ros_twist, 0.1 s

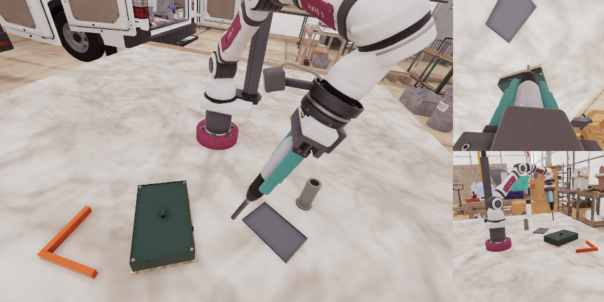R 429 191 1006, 2 -30 -95, 100 3 1, 34. Camera 697 155 1258, -78 -12 -62, -23 97 10

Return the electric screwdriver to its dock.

twist: {linear: {x: -0.171, y: 0.143, z: 0.043}, angular: {x: 0.30, y: -0.04, z: -0.75}}
gripper: {position: 0.000}
